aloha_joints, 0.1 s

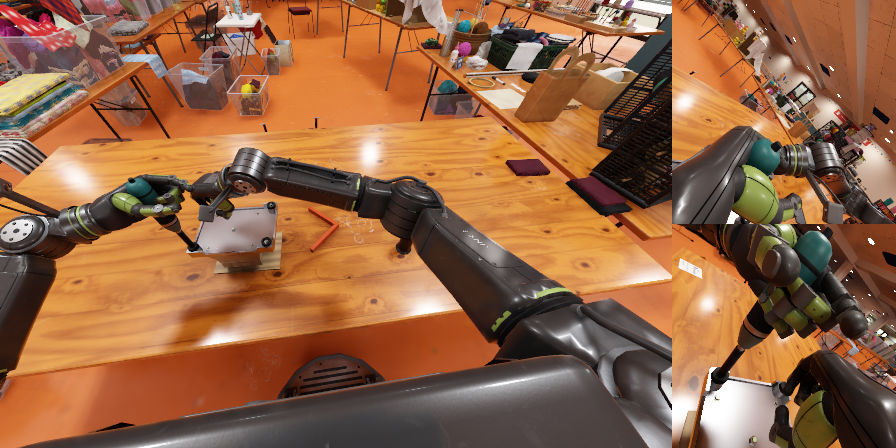R joints 72 -4 -76 75 53 -49 19, 499 237 190, 13 22 -97, 48 84 26, 5, tips 18 33 106, 18 61 108, 6 43 74, -10 40 66, -21 39 60. L joints 10 55 1 102 137 -60 18, 423 235 318, -26 -96 -1, -96 26 -2, 20, tips 15 -22 124, 15 -71 125, 7 -44 74, -9 -37 71, -21 -33 68. Torso joints 408. Base. Head -8 52. Camera 96 -8 610, 61 -8 -79, -14 -99 0
[0.167, 0.954, 0.018, 1.776, 2.399, -1.051, 0.315, 0.21, 0.015, -0.022, 0.124, 0.015, -0.071, 0.125, 0.007, -0.044, 0.074, -0.009, -0.037, 0.071, -0.021, -0.033, 0.068, 1.253, -0.070, -1.323, 1.301, 0.930, -0.856, 0.325, 0.05, 0.018, 0.033, 0.106, 0.018, 0.061, 0.108, 0.006, 0.043, 0.074, -0.010, 0.040, 0.066, -0.021, 0.039, 0.060, 0.408, 0.000, 0.000, 0.000, -0.136, 0.904]

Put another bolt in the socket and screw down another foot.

[0.160, 0.949, 0.019, 1.768, 2.399, -1.056, 0.308, 0.21, 0.015, -0.023, 0.124, 0.015, -0.071, 0.125, 0.006, -0.044, 0.073, -0.010, -0.042, 0.060, -0.020, -0.039, 0.052, 1.253, -0.071, -1.323, 1.298, 0.931, -0.855, 0.323, 0.05, 0.018, 0.033, 0.106, 0.018, 0.061, 0.107, 0.006, 0.044, 0.074, -0.010, 0.041, 0.065, -0.021, 0.039, 0.059, 0.408, 0.000, 0.000, 0.000, -0.136, 0.904]
